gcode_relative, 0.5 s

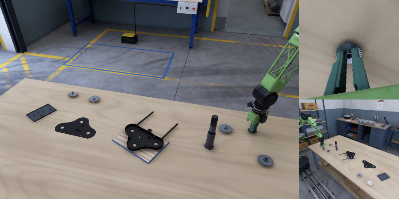R 825 -126 5, 0 0 -100, -99 -11 0, 12. Base. Camera 1745 531 923, -33 -74 -59, -91 41 0

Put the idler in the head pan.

G91 G1 X-0.1 Y0.0 Z31.2 A0.0 B0.0 C0.0 S0.0
